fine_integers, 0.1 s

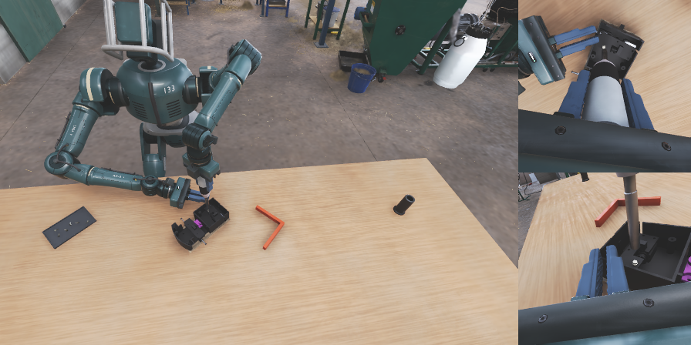R 441 164 67, 24 95 -20, 97 -25 0, 7. L 480 173 203, 0 -1 -100, 68 73 -1, 37. Base. Camera 1007 234 863, -64 15 -75, 15 99 6
44120,16413,6681,-15571,-12112,-12691,718,48019,17260,20328,11549,29214,-104,3667,0,0,0

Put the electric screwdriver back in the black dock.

44140,16252,6210,-15691,-12147,-12579,860,48040,17261,20423,11548,29215,-107,126,1,20,0
